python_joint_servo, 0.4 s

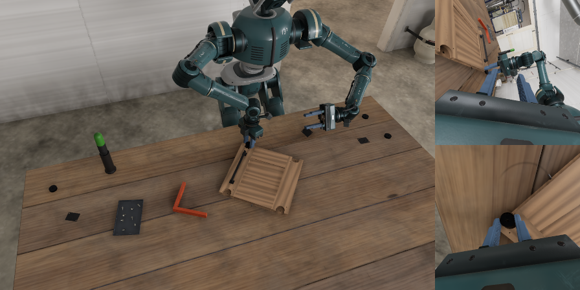R joints 102 42 -126 116 -94 61 -38, 388 -180 787, 0 0 -100, 94 34 0, 30. L joints 56 50 -79 94 -10 47 -49, 449 52 911, -1 -100 1, -50 1 87, 42. Torso joints 328. Base. Camera 1299 -617 1847, -65 21 -73, 30 95 0
right.servo_j([1.775, 0.729, -2.193, 2.019, -1.644, 1.066, -0.659])
right.gripper.move(0.030)
left.servo_j([0.984, 0.865, -1.381, 1.640, -0.166, 0.813, -0.850])
left.gripper.move(0.042)
torso.move(0.328)
base.move(0.000, 0.000, 0.000)

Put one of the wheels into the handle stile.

right.servo_j([1.772, 0.740, -2.192, 1.993, -1.634, 1.066, -0.697])
right.gripper.move(0.026)
